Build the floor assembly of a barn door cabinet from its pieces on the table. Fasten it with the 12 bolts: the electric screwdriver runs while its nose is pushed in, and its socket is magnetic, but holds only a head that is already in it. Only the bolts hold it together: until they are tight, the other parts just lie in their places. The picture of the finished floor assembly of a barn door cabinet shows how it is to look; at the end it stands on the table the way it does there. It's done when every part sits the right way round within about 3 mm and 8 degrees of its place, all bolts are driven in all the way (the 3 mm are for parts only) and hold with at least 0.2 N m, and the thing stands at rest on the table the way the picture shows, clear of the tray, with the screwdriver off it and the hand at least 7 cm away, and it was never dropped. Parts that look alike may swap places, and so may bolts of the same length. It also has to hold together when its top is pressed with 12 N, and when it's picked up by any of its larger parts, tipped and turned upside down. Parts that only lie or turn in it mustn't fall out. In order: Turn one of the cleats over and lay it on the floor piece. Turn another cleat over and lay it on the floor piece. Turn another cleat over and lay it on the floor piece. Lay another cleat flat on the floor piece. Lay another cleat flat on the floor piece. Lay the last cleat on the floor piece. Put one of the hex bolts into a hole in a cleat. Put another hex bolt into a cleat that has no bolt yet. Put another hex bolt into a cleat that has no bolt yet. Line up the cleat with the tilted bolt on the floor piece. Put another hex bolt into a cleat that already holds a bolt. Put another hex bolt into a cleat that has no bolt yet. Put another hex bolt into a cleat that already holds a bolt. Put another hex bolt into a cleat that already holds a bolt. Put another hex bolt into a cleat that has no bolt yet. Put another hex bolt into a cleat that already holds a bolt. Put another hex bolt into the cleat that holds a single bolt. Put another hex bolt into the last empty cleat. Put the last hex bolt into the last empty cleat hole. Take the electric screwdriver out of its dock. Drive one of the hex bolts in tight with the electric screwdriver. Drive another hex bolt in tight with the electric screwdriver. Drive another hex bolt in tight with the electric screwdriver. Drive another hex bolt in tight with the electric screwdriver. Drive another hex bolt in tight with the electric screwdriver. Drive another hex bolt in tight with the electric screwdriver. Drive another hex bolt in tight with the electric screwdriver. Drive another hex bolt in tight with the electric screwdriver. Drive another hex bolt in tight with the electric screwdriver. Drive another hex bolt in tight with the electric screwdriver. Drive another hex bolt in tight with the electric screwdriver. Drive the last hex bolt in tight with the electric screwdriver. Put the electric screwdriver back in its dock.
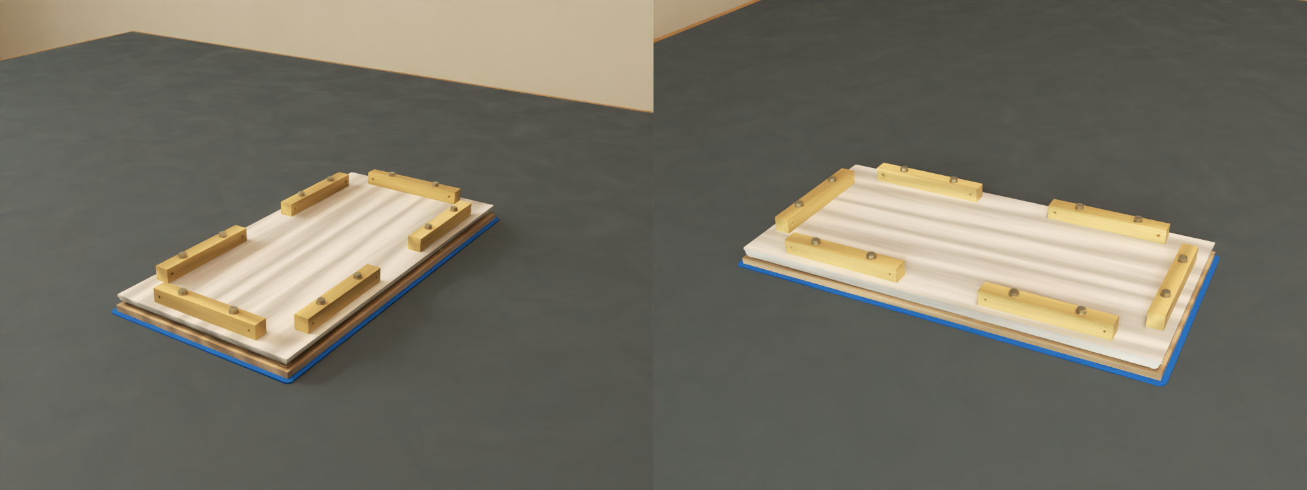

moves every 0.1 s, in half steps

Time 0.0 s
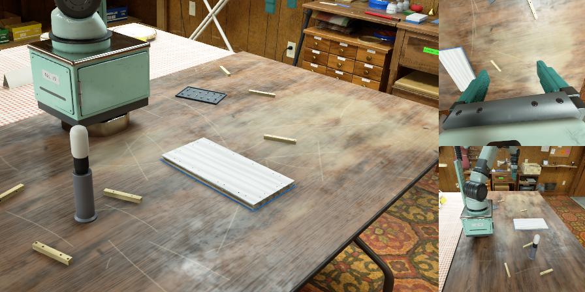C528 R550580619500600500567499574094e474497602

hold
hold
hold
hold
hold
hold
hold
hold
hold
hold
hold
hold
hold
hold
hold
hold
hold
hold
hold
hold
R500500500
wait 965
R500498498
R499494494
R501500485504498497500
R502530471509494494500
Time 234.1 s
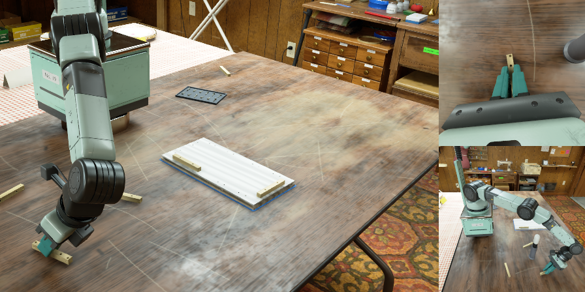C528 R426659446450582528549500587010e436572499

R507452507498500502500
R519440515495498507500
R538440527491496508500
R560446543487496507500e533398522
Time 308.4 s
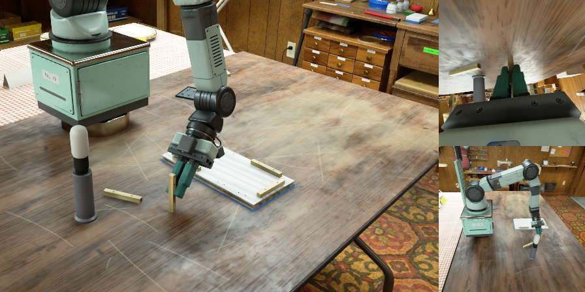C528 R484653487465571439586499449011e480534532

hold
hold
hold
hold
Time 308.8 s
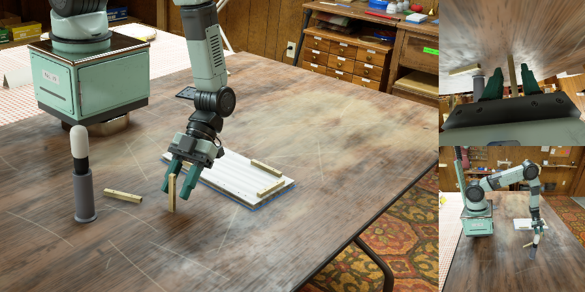C528 R484653487465571439586499449037e480534532

R500502502502492500500
R500502502502480500500
R500500500500470500500
R500498500498466500500
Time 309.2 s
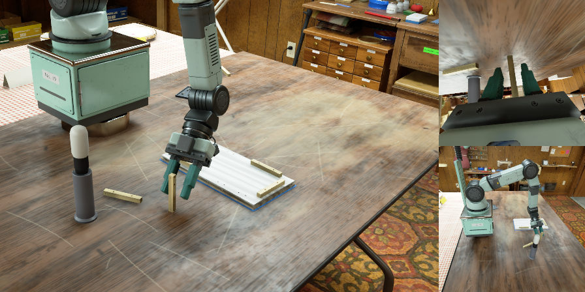C528 R484653487471571436591500458037e480532533

R498500500500464500500
R498500500500462500500
R496500499500460500500
R498500500500462500500
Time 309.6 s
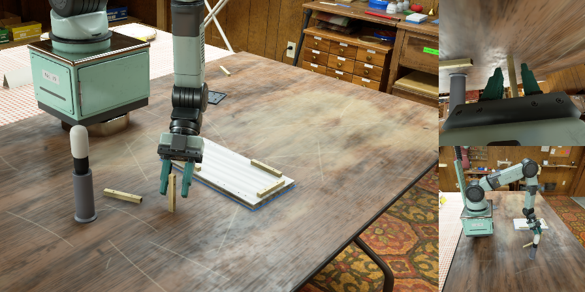C528 R483653487491571430599500487037e479530533

R498500500500462500500
R498500500500462500500
R496500501500460500500
R498500500500460500500
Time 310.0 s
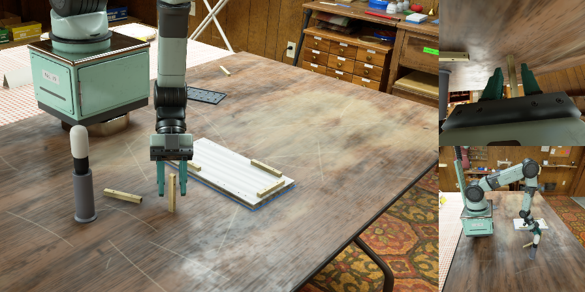C528 R483653487507571430599500510037e474529528

R498502498500460500500
R497502496500460500500
R498502498500460500500
R500500500500462498500
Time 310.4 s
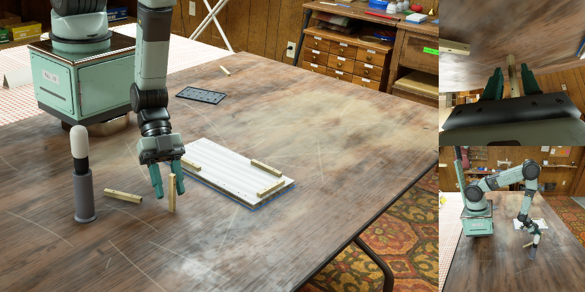C528 R482653486529571436591501541037e467530522

R498500500500462500500
R498498500500462500500
R498498500502462500500
R498500498502460498500
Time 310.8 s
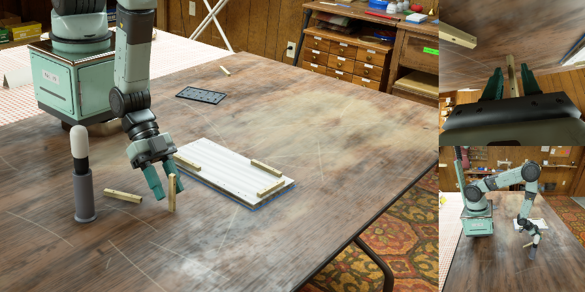C528 R482653487545571446576500565037e459529517

R498500498500462498500
R498500498500464500500
R498500498500468500500
R497500496500474500500
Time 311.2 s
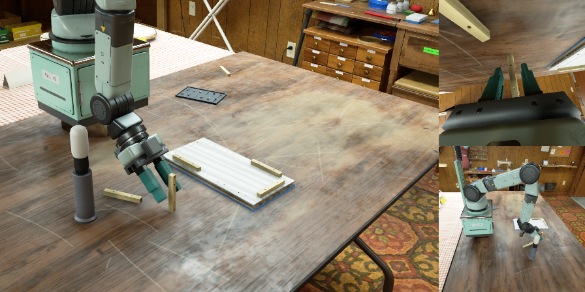C528 R482653486558571459557500582037e451530512

R498502500500484500500
hold
R500500500
hold
hold
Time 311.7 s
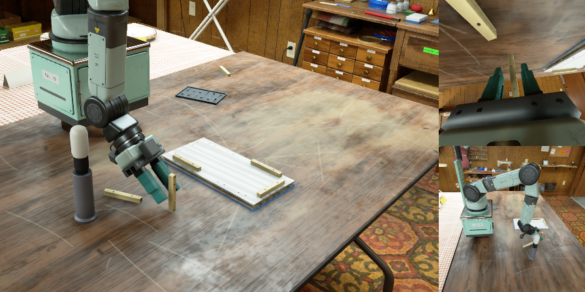C528 R481653486561571464551500586037e449530511

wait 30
R500500500500500500464
R500500502
hold
hold
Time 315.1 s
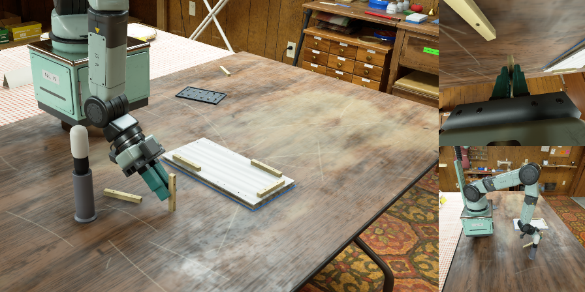C528 R481653486561571464551500586011e449530511

hold
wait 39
R500498500
R500486502
R502466508
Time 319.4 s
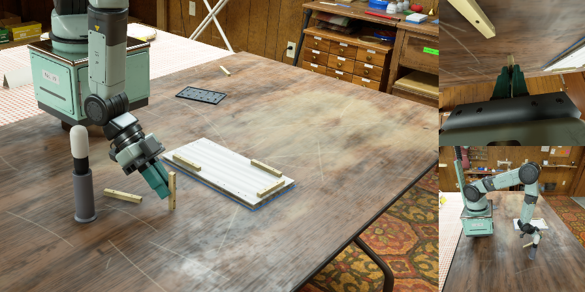C528 R481651487560571464552500586010e449529511

R512458530505502503500
R526464560512504510500
R537478584520506517500
R539490592523506522500
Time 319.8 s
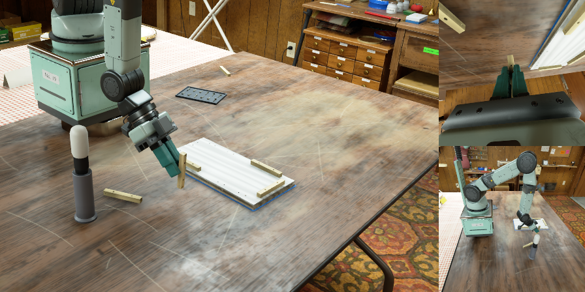C528 R487645500553579469554496584010e453518520

R536498591525504526500
R533502583526504529500
R529504576527504531500
R528502570527504531500
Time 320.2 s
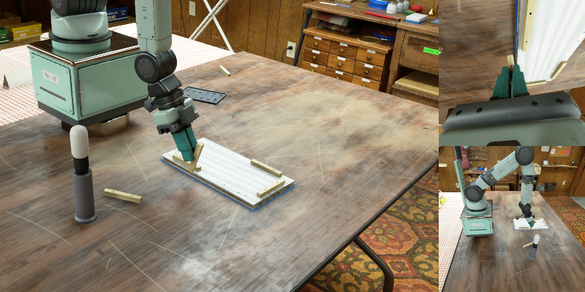C528 R493645515537591481558493581010e462511532

R523500565527504531500
R518498560527504531500
R517498558525504532500
R519500555525504532500
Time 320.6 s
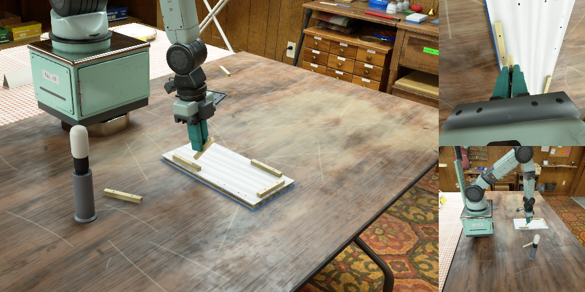C528 R498645529513599500562492578010e466509538

R520502551525502532500
R520502549525502532500
R518502548525502532500
R517502546525502532500
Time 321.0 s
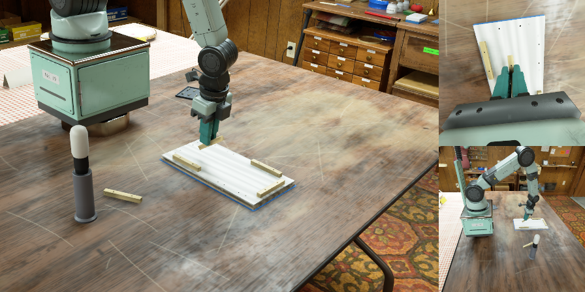C528 R502645539490598517566493575010e471514538

R516502542525502532500
R516502538523502532500
R515504536523502532500
R516506538523502532500
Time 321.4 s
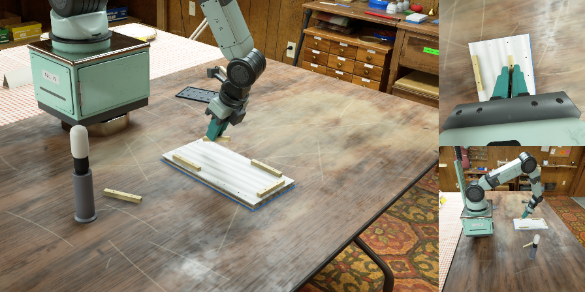C528 R505646547469589533568496573010e479524537

R515510534523502532500
R516512531523502532500
R514516528520502527500
R511520526515500524500
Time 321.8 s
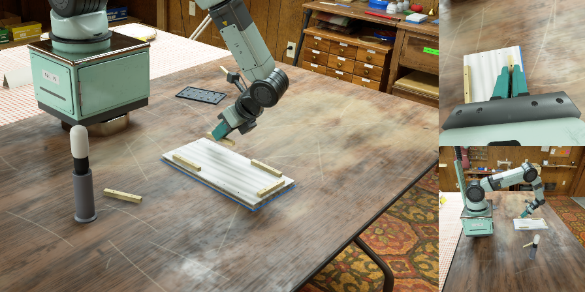C528 R508648554452575546569500572010e486539537

R505526517509500516500
R502530510
R501524504
R500512502
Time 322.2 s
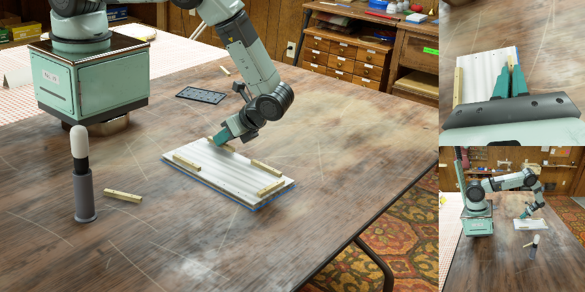C528 R509653556448571548569502572010e490548538

hold
hold
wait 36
R502502500
R502504498
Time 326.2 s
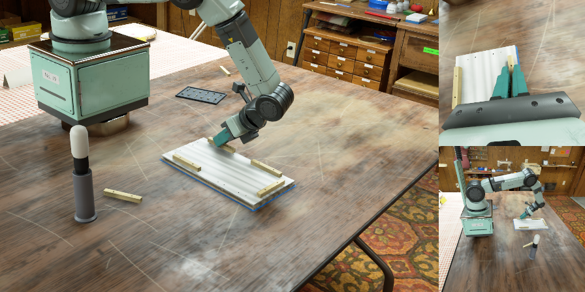C528 R509654556448571548569502572010e490548538

R502506498502498500500
R500506500
R500504502500500500500
R500502500
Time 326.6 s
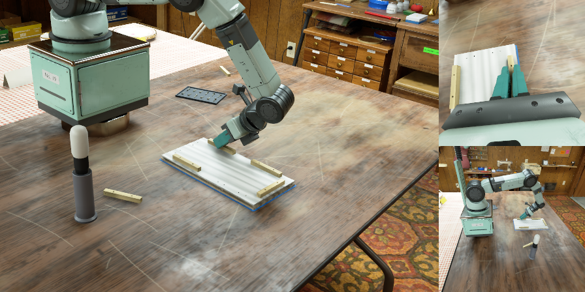C528 R509655556448571548569501573010e490549538

R500504500
hold
hold
R500504500
R500506498
R498508498
R500500500
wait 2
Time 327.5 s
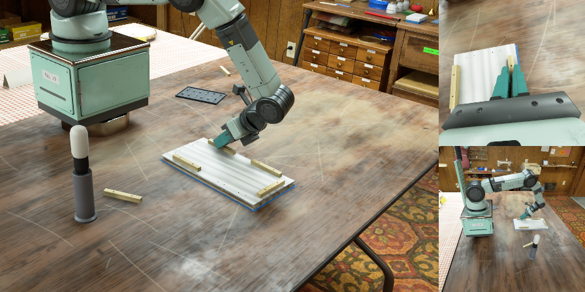C528 R509655556448571548569501573010e490550538

hold
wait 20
R498500498500500500515
R498500498500500500514
hold
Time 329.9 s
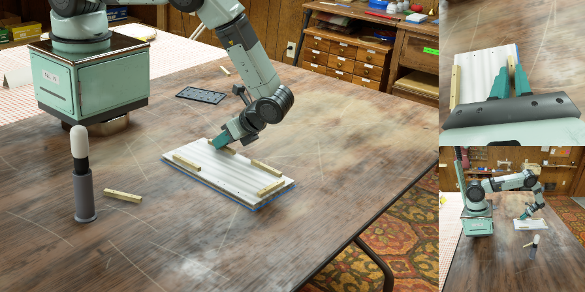C528 R509655555448571548569501573024e490549538

hold
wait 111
R500498500
R502482500
R502460500
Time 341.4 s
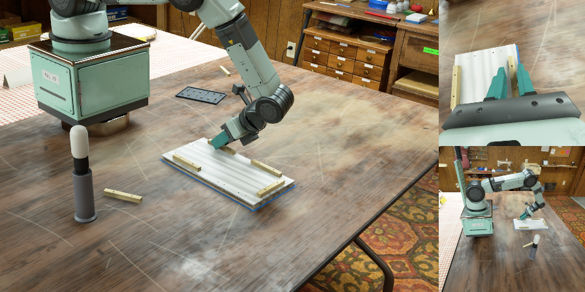C528 R509654555448571548569501573024e490548538

R504438509
R505428524500502500500
R503428555500506498500
R500436582500508498500
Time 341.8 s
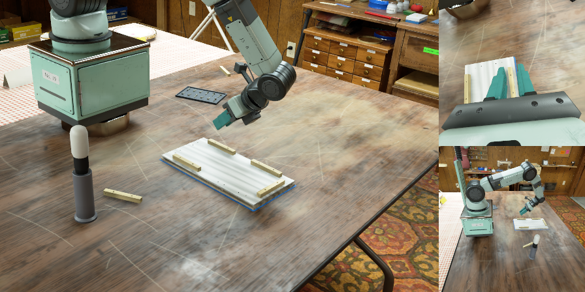C528 R509640561449571549570501571024e488536540

R501452600500508500500
R504470601498510500500
R506486605500510500500
R508494613500510500504
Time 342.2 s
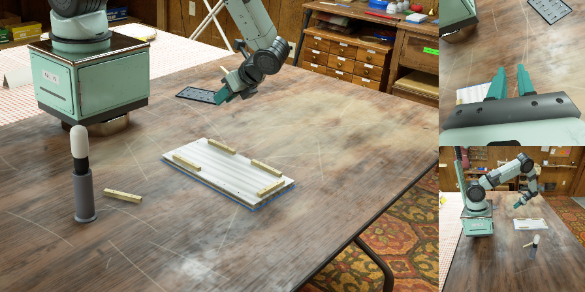C528 R510633579453572551574502567024e488526549

R507500617500510500500
R504500615500510498500
R504500615500510498500
R506500615500510498500
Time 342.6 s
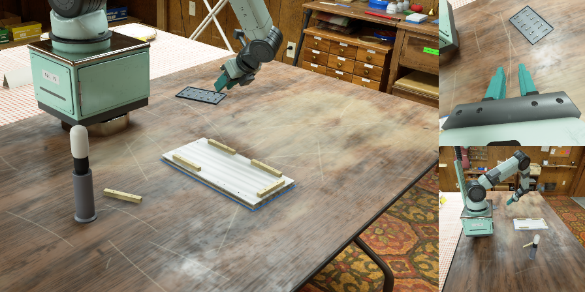C528 R511633606457572554579501561028e491524559

R506500611500508500500
R504500611500508500500
R504500611500510500500
R504498613502510498500
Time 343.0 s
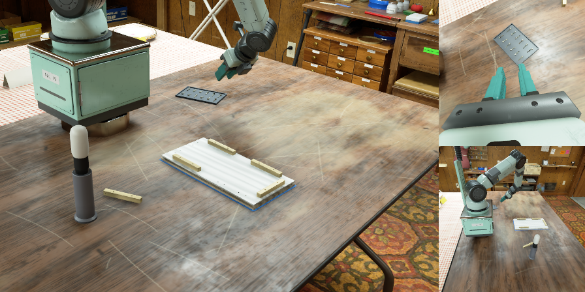C528 R512633629460572556583501556028e495525570

R504500615502510498500
R506502615502510500500
R506502613500510500500
R503500609500510500500
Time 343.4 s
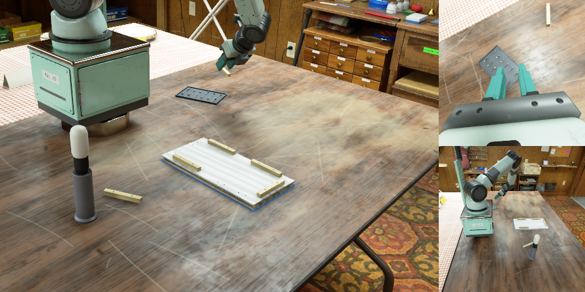C528 R513633653464572559586501551028e498527582

R504498611502510498500
R507498609502510498500
R505498609502508500500
R506500615502508500500
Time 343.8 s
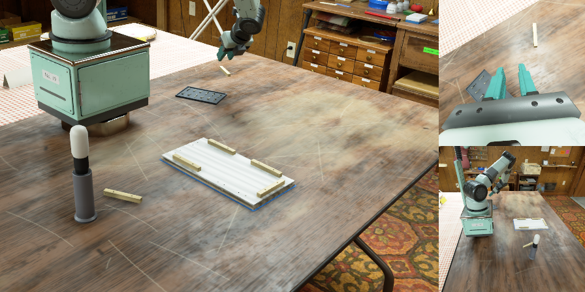C528 R513633676468572562589500545028e499530596

R508502615500510500500
R508502615500510500500
R508510611502510500500
R509524606502510500500
